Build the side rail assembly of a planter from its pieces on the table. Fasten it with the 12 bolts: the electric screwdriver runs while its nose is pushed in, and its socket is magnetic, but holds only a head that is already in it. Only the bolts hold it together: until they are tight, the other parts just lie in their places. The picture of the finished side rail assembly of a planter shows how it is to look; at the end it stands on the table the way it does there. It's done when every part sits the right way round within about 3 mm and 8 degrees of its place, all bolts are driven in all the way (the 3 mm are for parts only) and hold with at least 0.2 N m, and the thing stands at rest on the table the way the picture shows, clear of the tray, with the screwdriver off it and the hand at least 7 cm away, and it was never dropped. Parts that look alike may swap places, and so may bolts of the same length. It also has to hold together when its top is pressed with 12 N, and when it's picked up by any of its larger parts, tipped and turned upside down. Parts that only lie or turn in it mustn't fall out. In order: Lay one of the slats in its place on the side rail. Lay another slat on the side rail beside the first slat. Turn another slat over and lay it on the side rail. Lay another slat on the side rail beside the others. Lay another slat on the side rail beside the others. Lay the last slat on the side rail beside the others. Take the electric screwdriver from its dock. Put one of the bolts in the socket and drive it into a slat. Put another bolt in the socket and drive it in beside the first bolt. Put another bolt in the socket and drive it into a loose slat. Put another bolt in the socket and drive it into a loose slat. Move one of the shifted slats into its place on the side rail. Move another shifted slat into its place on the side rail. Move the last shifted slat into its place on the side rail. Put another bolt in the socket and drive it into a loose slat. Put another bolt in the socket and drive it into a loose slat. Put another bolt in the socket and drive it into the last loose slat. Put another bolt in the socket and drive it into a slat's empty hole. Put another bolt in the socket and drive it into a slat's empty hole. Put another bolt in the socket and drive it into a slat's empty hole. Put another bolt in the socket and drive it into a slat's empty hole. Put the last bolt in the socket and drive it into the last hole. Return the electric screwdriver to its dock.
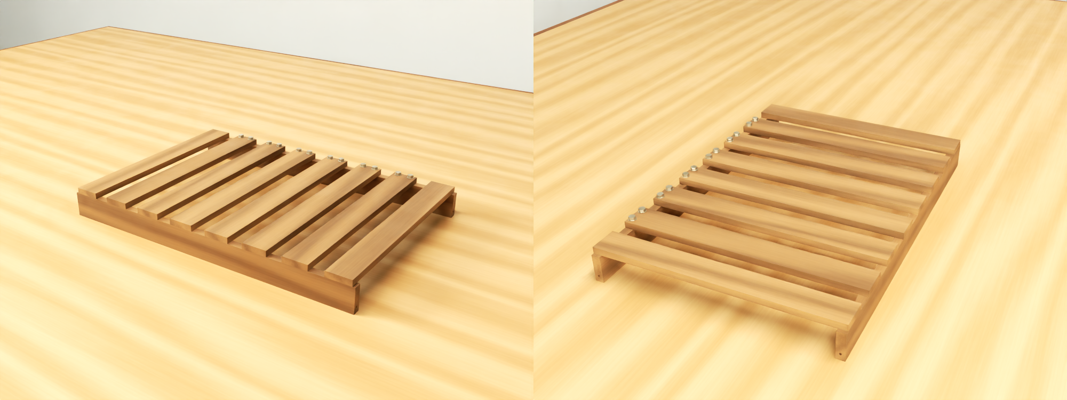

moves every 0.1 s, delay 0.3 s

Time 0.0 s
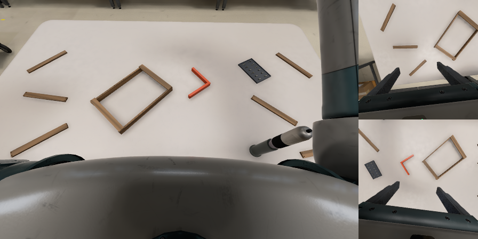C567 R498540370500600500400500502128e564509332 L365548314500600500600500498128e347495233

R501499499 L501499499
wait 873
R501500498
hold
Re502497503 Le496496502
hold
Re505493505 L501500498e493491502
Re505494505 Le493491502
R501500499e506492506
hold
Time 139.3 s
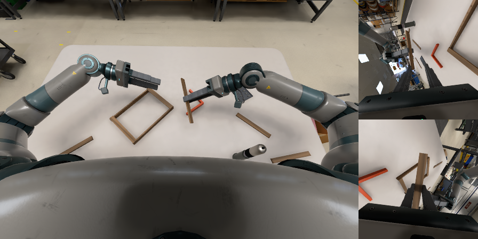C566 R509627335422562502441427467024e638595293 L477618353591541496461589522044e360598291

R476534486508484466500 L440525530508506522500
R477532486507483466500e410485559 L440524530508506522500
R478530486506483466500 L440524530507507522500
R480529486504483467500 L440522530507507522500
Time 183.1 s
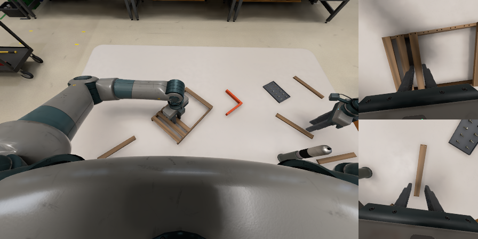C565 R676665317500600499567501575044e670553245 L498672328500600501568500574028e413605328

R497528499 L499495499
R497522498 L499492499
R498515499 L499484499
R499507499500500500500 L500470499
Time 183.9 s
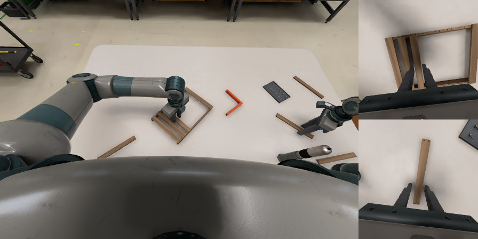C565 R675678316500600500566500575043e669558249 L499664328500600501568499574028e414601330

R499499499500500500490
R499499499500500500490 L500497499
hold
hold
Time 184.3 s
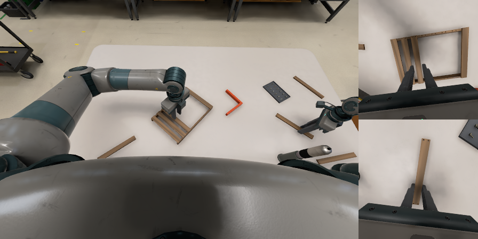C565 R675678317500600500566500575024e669558250 L499657328500600501568499574028e414597332

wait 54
R499493500 L500495500500501497500
R498486500 L503490501500501493516
R497470504 L507480504500503486500
R495456507 L512472505500504478500
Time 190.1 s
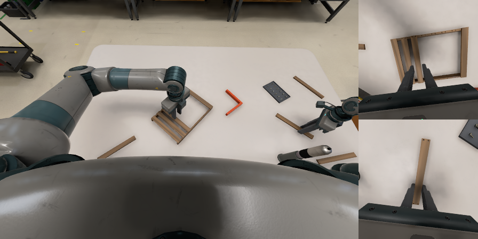C565 R675678316500600500566500575024e669558249 L499657328500600501568499574028e414597332

R487450519500504504500 L516464507500506472500
R476454531500509510500 L517458507500507468500
R467463542499513515500 L519454509501507467500
R463471547499514517500e496515533 L520452510502506466500
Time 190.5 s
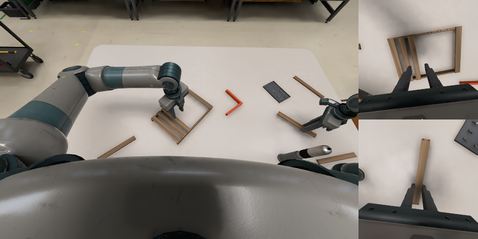C565 R674669318500600500566500575024e670554247 L501651330515599501569489572044e405596329

R460476550498515518500 L521452510503506465500
R458477550498515518500 L522450510503506465500
R454476550497516518500 L520449509504505465500
R451475549496516519500 L519447509504505465500
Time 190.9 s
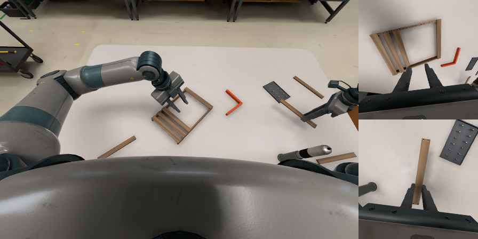C565 R665658331486599500574511566024e669558255 L508637333548588499566464566044e392597322

R448472544495516520500 L518447509505504465500
R446469537494516521500e490510533 L517447510505504465500
R442466527493516521500 L516448510505503465500
R438464519492516521500 L515448510505503465500
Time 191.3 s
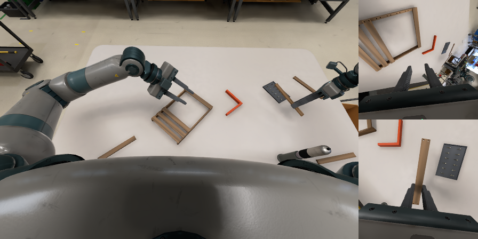C566 R647650343466594500581529551024e662562263 L511621333576564498552440560044e380599312

R436463510491515520500 L513448510505502465500
R435461504491514519500 L513449510505501466500
R434462499491512519500 L510458509505500472500
R435463495491511518500 L507468507504500478500
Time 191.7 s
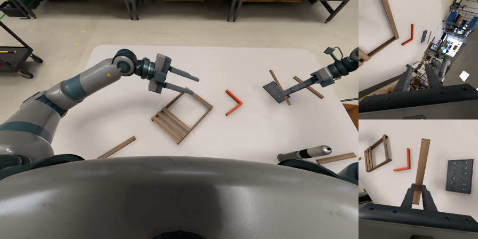C565 R635642354448586500580548536024e664564272 L520607338593537498532423555044e382606307

R435465491491510518500 L504481505502499486500
R435466487490510517500
R435468484489510518500 L500495500
R436468482489509518500 L499498499500500499500
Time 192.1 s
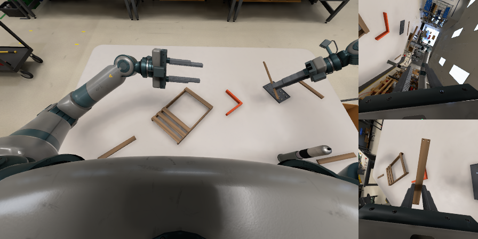C565 R612629355431572501571568517024e665564271 L523593342600504498505413550044e388618301

R436469483488509518500e501499496
R436469483488508518500 L499499499
R436470483487507518500
R438469482488507518500
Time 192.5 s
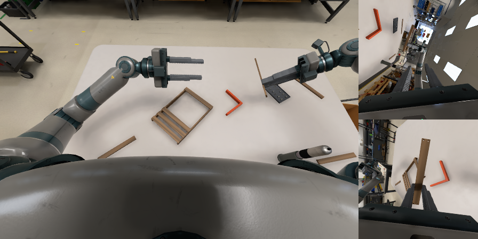C565 R592619351419559501559581502024e666564268 L524591342600500498501413550044e389620300

R438468481487506518500
R438467481487506518500
R437466481487505518500
R436465481487505518500
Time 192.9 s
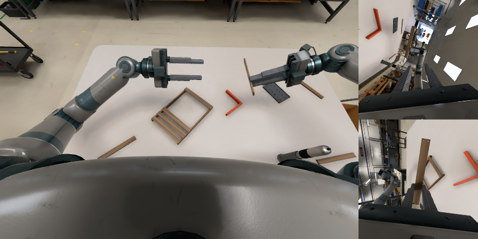C566 R572610344411545501544589487024e662563264 L521590340600500498501413550044e386619299

R437464482486504518500
R438464484486503517500e493514517
R440465484486502517500
R442466483487501516500
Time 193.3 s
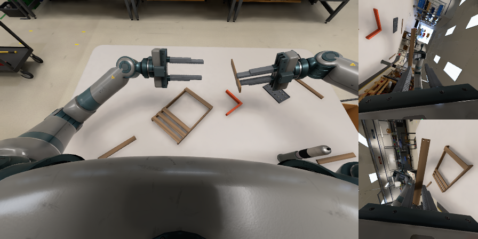C566 R550598338403525502523592470024e661567266 L521590340600500498501413550044e386619299

R452472485489501514500
R463479489491501511500
R478487493
hold
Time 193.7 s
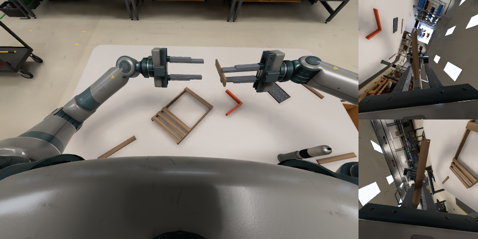C565 R537589336400510501508590457024e663571274 L524591342600500498501413550044e389620300

hold
hold
hold
hold
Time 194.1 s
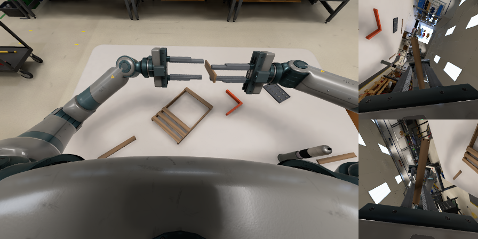C565 R528584333400500502499586450024e660575277 L524591342600500498501413550044e389620300

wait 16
L500499498
L503499498
L508498498
L515498498500501500500
L519498499
L518498499
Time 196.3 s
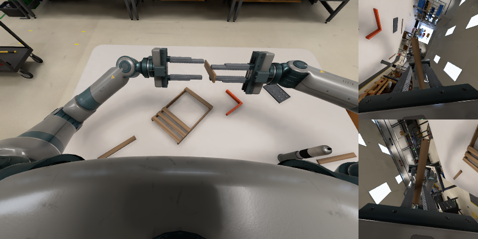C565 R528584333400500502499587450024e660575277 L525591342600500498501413550044e389620300

L514498499
L508499498
L504499498
hold
